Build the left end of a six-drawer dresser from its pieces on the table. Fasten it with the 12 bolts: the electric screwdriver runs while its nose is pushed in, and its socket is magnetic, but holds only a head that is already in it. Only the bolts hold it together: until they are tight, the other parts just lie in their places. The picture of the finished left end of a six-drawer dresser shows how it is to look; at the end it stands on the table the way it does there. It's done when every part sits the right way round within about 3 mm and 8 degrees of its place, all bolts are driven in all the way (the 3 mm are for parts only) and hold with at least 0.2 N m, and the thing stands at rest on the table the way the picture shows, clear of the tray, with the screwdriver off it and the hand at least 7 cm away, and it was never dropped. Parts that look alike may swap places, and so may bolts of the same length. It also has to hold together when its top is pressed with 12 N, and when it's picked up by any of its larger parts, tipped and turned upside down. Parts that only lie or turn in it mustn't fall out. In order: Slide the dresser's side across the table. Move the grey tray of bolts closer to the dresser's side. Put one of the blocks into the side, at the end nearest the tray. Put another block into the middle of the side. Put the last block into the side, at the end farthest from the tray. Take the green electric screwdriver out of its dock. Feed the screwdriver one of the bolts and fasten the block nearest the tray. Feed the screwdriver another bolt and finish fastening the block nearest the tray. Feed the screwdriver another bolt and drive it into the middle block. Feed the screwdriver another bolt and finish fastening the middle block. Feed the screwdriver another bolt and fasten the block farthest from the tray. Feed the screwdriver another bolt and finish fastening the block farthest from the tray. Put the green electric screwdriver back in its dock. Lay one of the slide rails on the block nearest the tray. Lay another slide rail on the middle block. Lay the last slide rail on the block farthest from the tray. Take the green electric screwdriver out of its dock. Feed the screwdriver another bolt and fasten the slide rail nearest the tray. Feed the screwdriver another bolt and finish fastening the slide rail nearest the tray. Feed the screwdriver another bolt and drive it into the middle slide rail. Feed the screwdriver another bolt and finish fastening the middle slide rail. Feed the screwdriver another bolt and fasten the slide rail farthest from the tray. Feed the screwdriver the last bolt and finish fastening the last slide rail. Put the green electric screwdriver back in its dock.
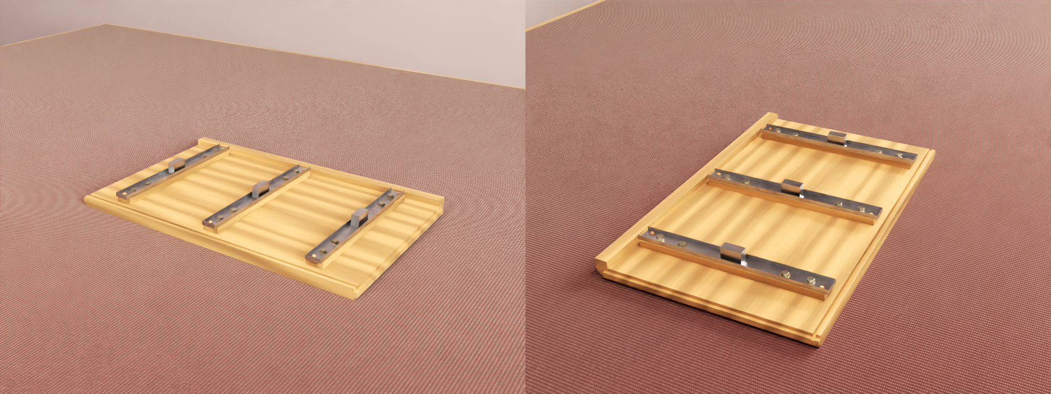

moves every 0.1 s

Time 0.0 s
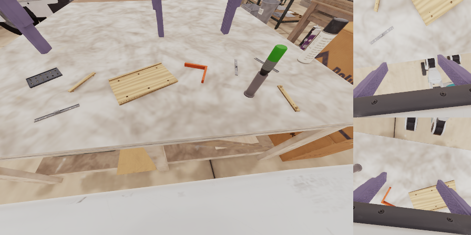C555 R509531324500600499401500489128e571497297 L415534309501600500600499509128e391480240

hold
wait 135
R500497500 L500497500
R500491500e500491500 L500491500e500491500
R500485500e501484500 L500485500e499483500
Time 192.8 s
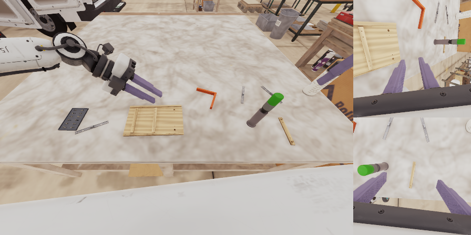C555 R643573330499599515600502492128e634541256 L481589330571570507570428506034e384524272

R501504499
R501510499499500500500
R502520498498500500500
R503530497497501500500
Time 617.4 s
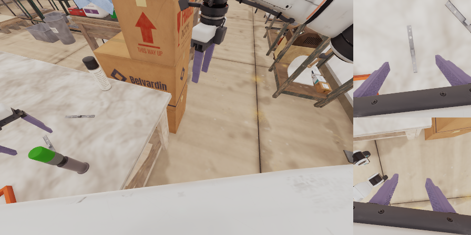C555 R524578349498600502556500583069e584523304 L348623298501600500565499576106e363544226

L496530505501501500460
L497529505501501501460
L498522504500500501460
L498515502500500500460
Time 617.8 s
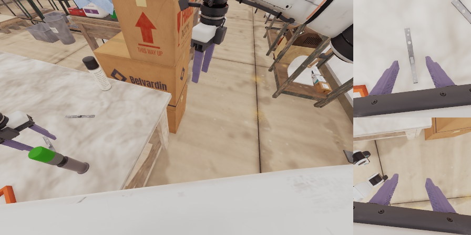C555 R524578349498600502556500583069e584523304 L347635300501600501566499575058e364548230

L499511501500500500464
L500510500
L500508500
L500505500
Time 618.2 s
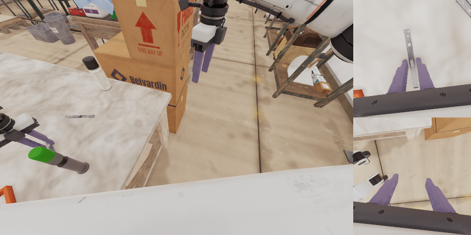C555 R524578349498600502556500583069e584523304 L347639300501600500566499575022e365550232

hold
hold
L500500500500500500478
hold
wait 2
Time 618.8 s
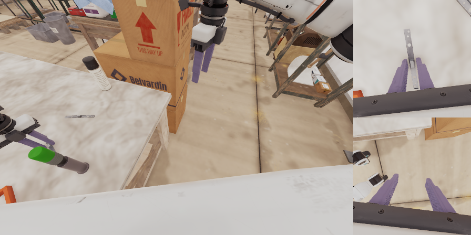C555 R524578349498600502556500583069e584523304 L347640300501600501566499575016e365550232

hold
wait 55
L500499500
L500496499
L501489499
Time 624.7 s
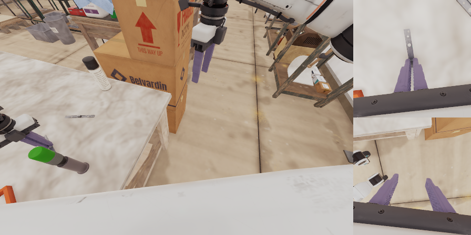C555 R524578349498600502556500583069e584523304 L347639300501600501566499575007e365550231

L501479500500499500500
L503470501500495500500
L508464501500490499500
L513461502501483499500
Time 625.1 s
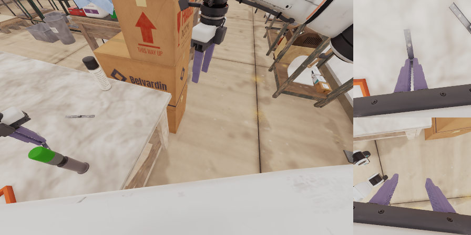C555 R524578349498600502556500583069e584523304 L349627300501600501560499580007e364546228

L516461502501476499500
L519462503501472498500
L522463504501470498500
L523464504500468498500
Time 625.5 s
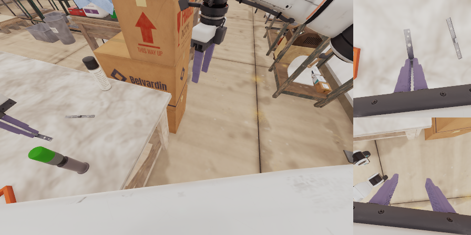C555 R524578349498600502556500583069e584523304 L357609302501600504522496597007e363542226

L523464505501468498500
L523465506502468499500
L522466506501468499500
L520469505501470499500
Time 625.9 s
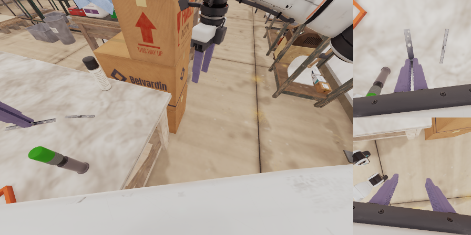C555 R524578349498600502556500583069e584523305 L368593304500600506473494596007e363541228

L517473504501474499500
L513479502501481499500
L509486502501487499500
L505493501500493500500
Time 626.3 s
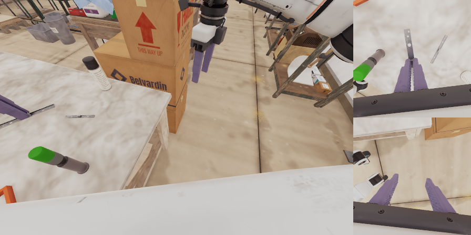C555 R524578349498600502556500583069e584523304 L374584305499600508445493583007e364541231

hold
hold
hold
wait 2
L500500500500499500500
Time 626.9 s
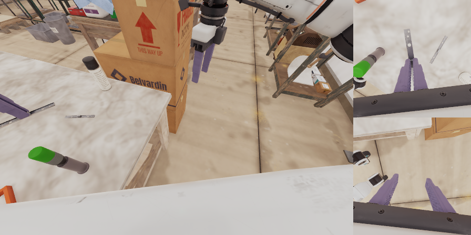C555 R524578349498600502556500583069e584523304 L375583306499600508443493582007e364541231

hold
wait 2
B500500501
R497500500 L498500498 B499500507
R491500501500498500500 L494500492500499500500 B499500518
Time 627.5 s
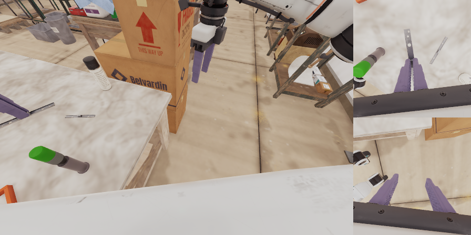C555 R523578349498600502556500583069e583523304 L374583305498600507442493582007e363541231

R484500502500496500500 L489500485501497500500 B498500530
R479500502500496500500 L486500481501495499500 B497500540
R478499502500496500500 L487499479500495499500 B496500549
R480499502501496500500 L488499480500496500500 B496500557
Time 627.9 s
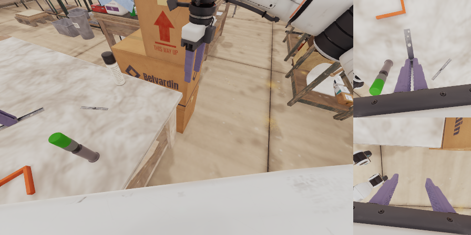C555 R515578350498600501551500586069e576523306 L369583298498600508437493578007e363538222

R482500501501496500500 L489500482500497500500 B495500564
R484500501500496500500 L490500483499497500500 B495499569
R486500500500497500500 L492500486499497500500 B494499573
R490500500501498500500 L495500490500498500500 B494500575
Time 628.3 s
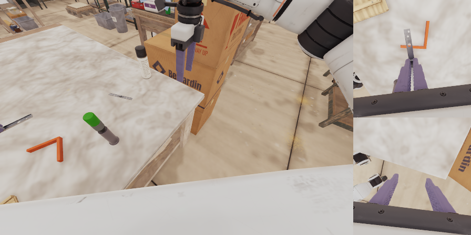C555 R508578350498600501546500589069e569522307 L365583290498600507434493575007e363535214

R493500500501499500500 L496500492500498500500 B495500576
R496500500 B495499575
R500500501 B495499572
R504500500 L503499503500501500500 B495500567
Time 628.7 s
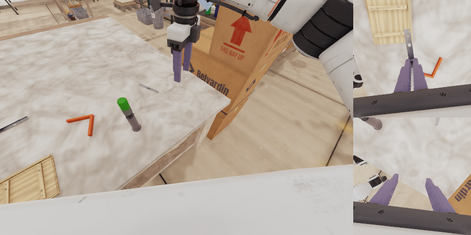C555 R506578350498600501545500589069e567522308 L364583288498600508432493573007e363533211

R507500500500501500500 L504499507500502500500 B495500561
R510500500500502500500 L505500511499502500500 B496500554
R514500499500503500500 L508500514500503501500 B497500546
R517500499500504501500 L510500516500503501500 B497500536
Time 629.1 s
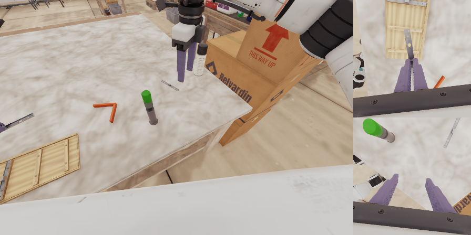C555 R511578350498600502548499588069e571522307 L366583293498600508435493576007e363536216

R519500499500504501500 L512500518500504500500 B498500525
R522500498500504500500 L513499521500504500500 B499500514
R523501498500505500500 L514500522500505500500e501505525
R521501498500504500500 L514500520500504500500
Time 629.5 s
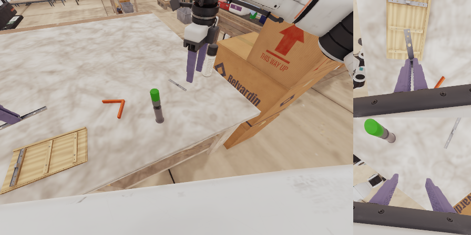C555 R520578349498600502554499584069e580523305 L372583302499600508440493580007e363539227

R515500498499503500500 L510500514500503501500
R507500499 L505500507
hold
R501500499 L500500500
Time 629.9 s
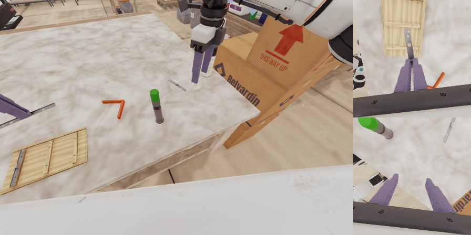C555 R524578349498600501556500583069e584524305 L375584306498600508443493582007e364541231

hold
hold
hold
L500500500
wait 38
L500501500500501500500
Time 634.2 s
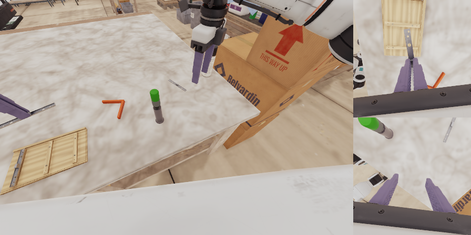C555 R524578349498600501556500583069e584524305 L375584306498600508442493581007e364541231

L499503499500504500500
L498507497500508500500
L496513494499515500500
L494519491499521500500
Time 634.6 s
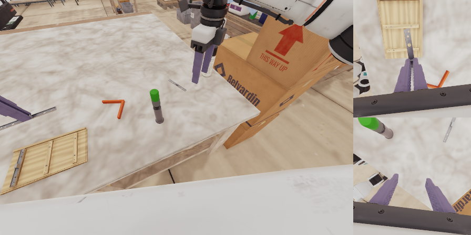C555 R524578349498600501556500583069e584524305 L374587304499600507454493589007e363541229

L493524489499527500500
L492526488499531500500
L491528488499533500500
L490529487498533501500
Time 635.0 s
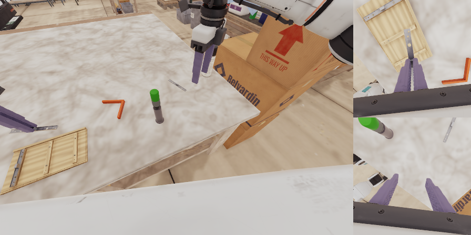C555 R524578349498600501556500583069e584524305 L370599299502600505498495600007e363540222

L490528487499533501500
L490527487499534501500
L491527487499534501500
L491526487499532502500
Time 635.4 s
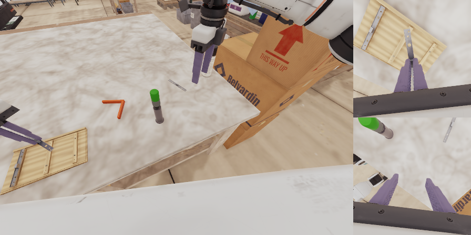C555 R524578349498600501556500583069e584524305 L365611293503600502548497587007e363538218

L492523490500528502500
L494519492500523501500
L496513495499515501500
L497507497500509500500
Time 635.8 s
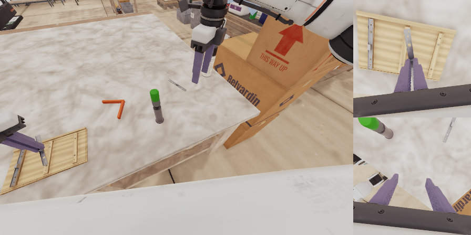C555 R524578349498600501556500583069e584524305 L361620289501600501575499566007e363538216

L499503499500505500500
hold
hold
hold
L500500500
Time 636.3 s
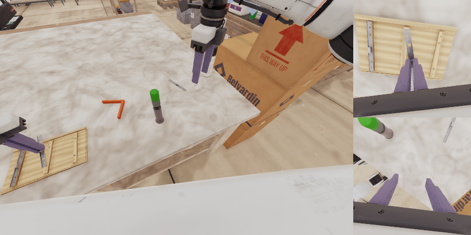C555 R524578349498600501556500583069e584524305 L361621289501600501578499562007e363538216

hold
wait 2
R501500500 L501500501 B500500496
R505500499500501500500 L503500505500501500500 B501500489
R511500498500502500500 L506499511500502500500 B502500480
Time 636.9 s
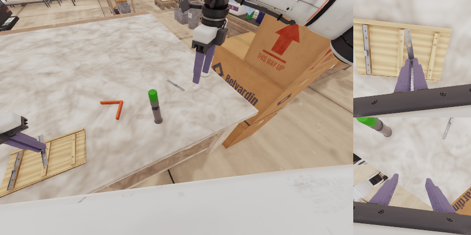C555 R526578348498600502557500582069e584524305 L362621291501600501579498561007e363539216

R516500498500503500500 L509499516500503500500 B502500470
R518500497500504500500 L511500518500504501500 B503500462
R518500496500504500500 L511500518500504501500 B504500454
R517500497500504500500 L510500517500503500500 B504500447
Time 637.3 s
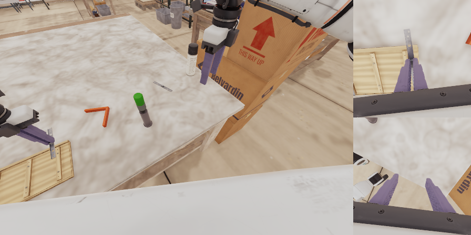C555 R533578347498600502561499579069e589524303 L366621299501600501582499557007e363543221

R516500497499504500500 L510500516500503500500 B504500440
R515500496499503500500 L510499514500503501500 B505499435
R514501496500502500500 L509500512500503501500 B506499430
R511501497500502500500 L508500511500503500500e502501510 B506500426
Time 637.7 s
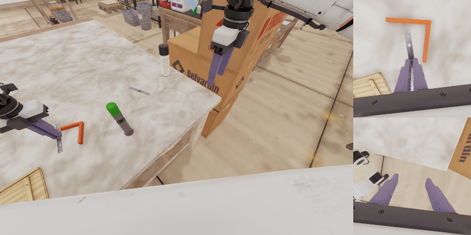C555 R540579345498600502565500576069e594525301 L371621305501600500585499553007e364547226

R509500497500502500500 L506500509 B506500423
R506500497500502500500 L504500507501501500500 B506499422
R505500499 L504500504 B506499421
R503499500 L503499503500501500500 B506500421
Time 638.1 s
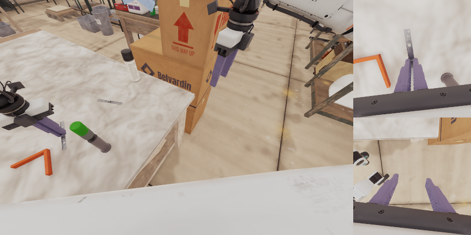C555 R542579344498600502567500575069e597525300 L373622307501600501586499552007e364549229

L500500500 B505500423
R498500500 L498500498 B505500426
R496500501500499500500 L497500495501499500500 B505499430
R494500502 L496500493501498500500 B505499435
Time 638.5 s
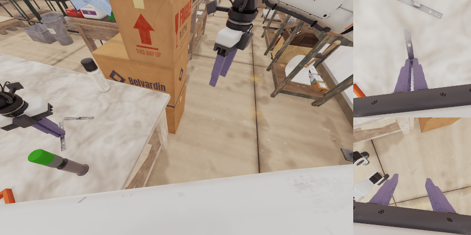C555 R541579345498600502566500575069e597525300 L372622306501600501585499552007e364548229

R491500502500498500500 L494500492500498500500 B505500441
R489500502 L492500491500498500500 B505500447
R488500503500498499500 L491500489500498500500 B504500454
R487500503500497499500 L492499487500497500500 B503500461
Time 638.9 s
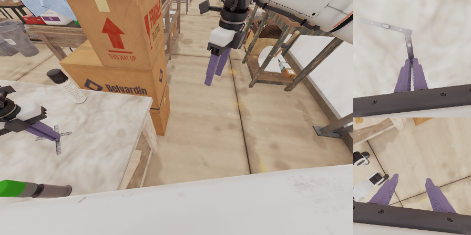C555 R536579346498600502564500577069e594525301 L368622302501600500584499555007e363546226

R485500503500496500500 L491500484500497500500 B502500470
R483500504500496500500 L489500483500496500500 B501500479
R482499504500496500500 L489500482500496499500 B501500488
R481499503500496500500 L489500480500496499500 B500500498
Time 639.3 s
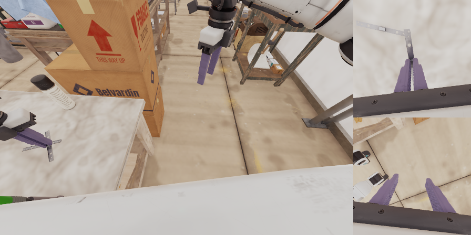C555 R529579348498600501559500581069e589525303 L364622294501600500580499560007e363542221

R480500503500496500500 L488500479500496500500 B496500509
R478500503500496500500 L488500478500496500500 B491500520
R477499502501495500500 L487500476501495500500 B486500531
R477499502501495500500 L487499476501495500500e502488479 B481499541
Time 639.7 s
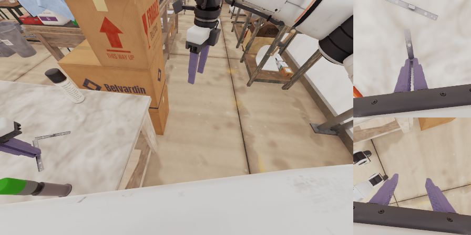C555 R519579349498600501553500585069e582524305 L358622284501600501576499565007e363535216

R477500502501495500500 L489499476500495499500 B477499551
R478499501501496500500 L490499478500496499500 B474499559
R480498501501496500500 L490500479500496500500 B471498565
R484500501500496500500 L492500482 B468498570
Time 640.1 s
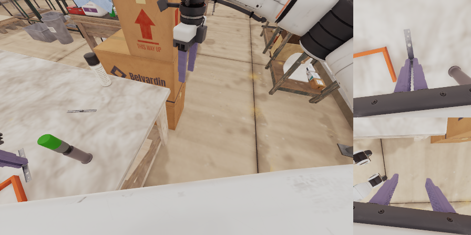C555 R510578350498600501547500588069e574523307 L354621274501600501571498570007e364529211

R488500500 L495499486500497500500 B467498574
R490500500501498501500 L495500489 B467497575
R494500501 L497500493499499500500 B467497575
R499500500 L500499498 B468498573
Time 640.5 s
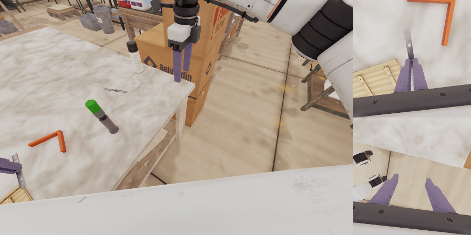C555 R506578350498600501545500589069e570523308 L352620270501600501569499572007e365526208

R501500500 L501499502 B469498569
R505500500500501500500 L502500506500501500500 B471498564
R511500500500502500500 L505500510500502501500 B475499557
R514500500500503500500 L507500514500503501500 B479499548
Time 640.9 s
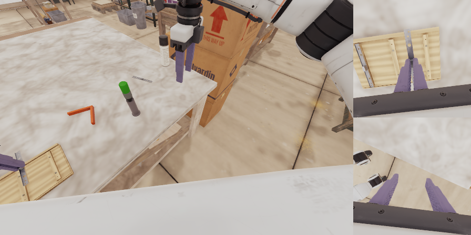C555 R509578350498600501547500588069e571523308 L353620274501600501571499570007e365527208

R517501501500504500500 L508500518499503500500 B483499538
R520501500500504500500 L509499521499503500500 B488500528
R521501499500504500500 L511500522500504500500 B493500517
R522501498499504500500 L511501523500505500500
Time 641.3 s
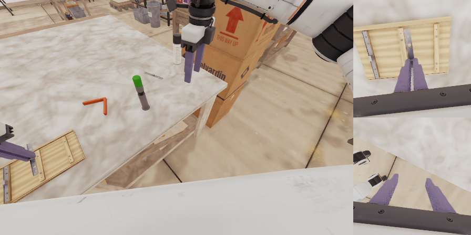C555 R518578350498600502552499585069e577524307 L358621283501600501575499566007e364533211

R522500498499504501500 L511500523500505500500
R517500498500504501500 L509499518500504501500
R508500498 L505500509
R502500499 L501500503
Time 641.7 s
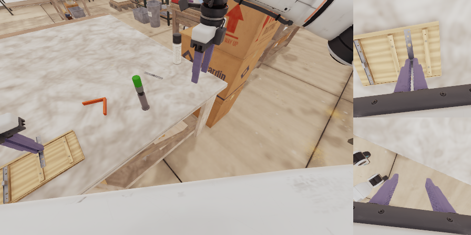C555 R524578349497600502556500583069e584524305 L361620289500600501578499563007e363538216

R501500500
hold
L501500500
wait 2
R500500500
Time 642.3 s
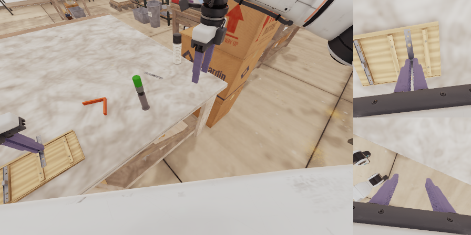C555 R524578349498600502556500583069e584524305 L361620289501600501578499563007e363538216

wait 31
L498501499
L495503496
L490507490
L484513483
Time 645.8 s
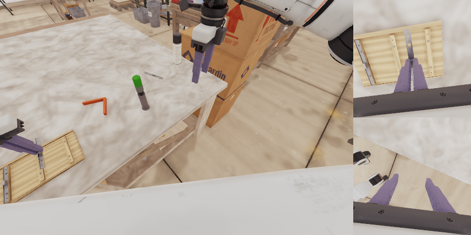C555 R524578349498600502556500583069e584524305 L359622287501600501578499563007e363537215

L481517480500499500500
L482518482
L487518486
L492516491
